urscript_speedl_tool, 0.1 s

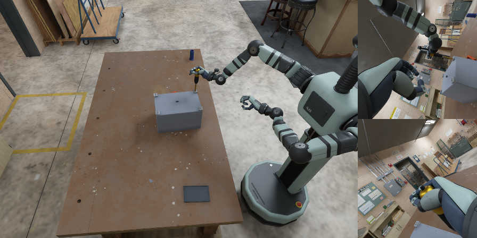R 79 872 1191, -94 -12 -33, -32 -9 94, 0, tips 13 34 101, 18 37 103, 4 30 100, -10 38 102. L 361 914 931, -79 57 23, 31 69 -65, 6, tips 14 -26 91, 15 -53 92, 5 -37 62, -9 -34 55. Base. Camera 1251, 0 75 67, 100 0 0

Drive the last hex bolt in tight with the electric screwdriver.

speedl(in_tool([0.000, 0.000, 0.000, 0.00, 0.00, 0.00]), a=5) # right
rq_move(255) # right
set_thumb([0.000, 0.000, 0.000]) # right
set_index([0.000, 0.000, 0.000]) # right
set_middle([0.000, 0.000, 0.000]) # right
set_ring([0.000, 0.000, 0.000]) # right
speedl(in_tool([0.000, 0.000, 0.000, 0.00, 0.00, 0.00]), a=5) # left
rq_move(236) # left
set_thumb([0.000, 0.000, 0.000]) # left
set_index([0.000, 0.000, 0.000]) # left
set_middle([0.000, 0.000, 0.000]) # left
set_ring([0.000, 0.000, 0.000]) # left
set_base([0.000, 0.000, 0.00])
